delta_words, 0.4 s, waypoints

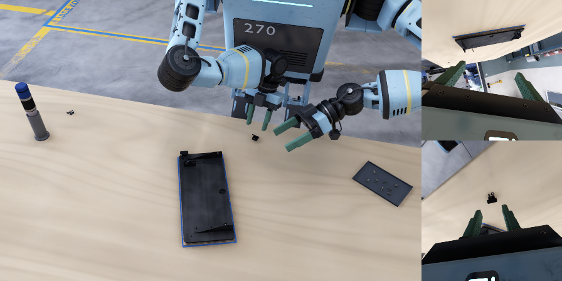R 154 895 930, -17 94 -29, 86 -1 -52, 44. L 207 796 769, -85 43 -30, 11 -42 -90, 110. Base. Camera 959, 0 72 69, 100 -1 0

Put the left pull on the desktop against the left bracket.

R right 1 down 33 near 4 tipaway 0 close 7 B500500500
